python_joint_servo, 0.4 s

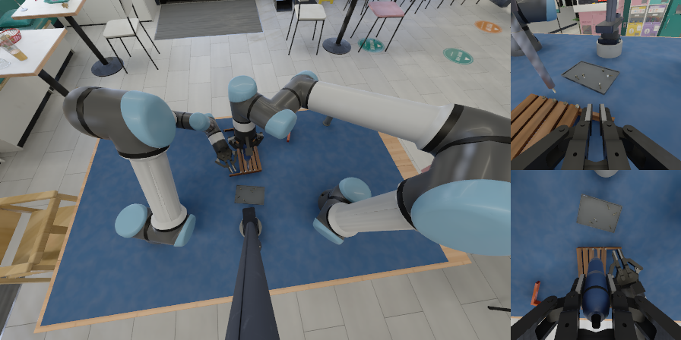R joints 44 -6 110 104 90 41, 281 -21 255, 0 1 -100, -5 100 1, 30. L joints 17 28 112 82 55 16, 303 62 49, -83 -35 -44, -36 93 -7, 10. Camera -99 -8 843, 43 -6 -90, -13 -99 0
right.servo_j([0.763, -0.111, 1.914, 1.809, 1.564, 0.715])
right.gripper.move(0.030)
left.servo_j([0.293, 0.488, 1.959, 1.437, 0.958, 0.274])
left.gripper.move(0.010)

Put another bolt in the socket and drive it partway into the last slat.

right.servo_j([0.662, -0.211, 2.017, 1.806, 1.572, 0.614])
right.gripper.move(0.000)
left.servo_j([0.326, 0.445, 2.001, 1.563, 0.968, 0.328])
left.gripper.move(0.007)
